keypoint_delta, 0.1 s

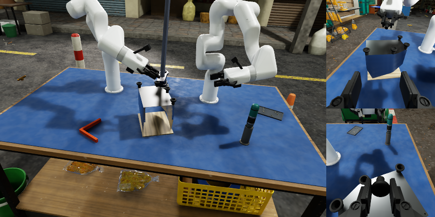R -34 405 967, 87 48 -14, -16 0 -99, 29. L 273 426 959, -98 20 -7, -8 -5 100, 63. Camera 705, 2 53 85, 100 -4 0

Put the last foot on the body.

R495490488475533476485533533 L546509511499514479513514481
